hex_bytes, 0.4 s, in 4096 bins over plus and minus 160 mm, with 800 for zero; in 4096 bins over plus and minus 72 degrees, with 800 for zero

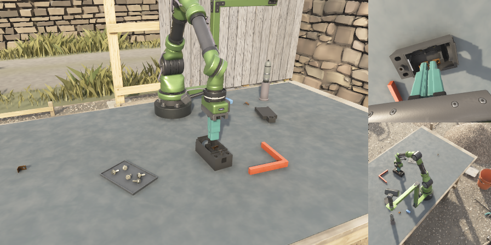R 89 414 782, 1 100 -1, -32 1 95, 4. Camera 493, 0 43 90, 100 1 0

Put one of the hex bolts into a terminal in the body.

A3575C7087F77FFB93BD6
